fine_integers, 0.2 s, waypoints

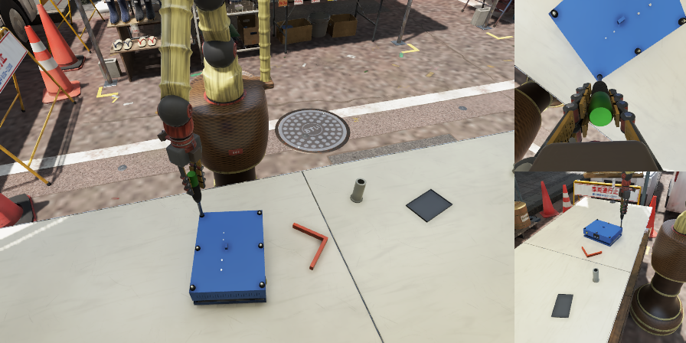R 513 -173 243, 1 -1 -100, 73 -69 1, 30. Base. Camera 1221 -98 961, -70 13 -70, 22 98 -4
51252,-17294,24291,28776,12399,54,3002,0,0,0

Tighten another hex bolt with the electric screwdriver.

51154,-17236,24475,28869,12430,-178,0,8,-68,-1
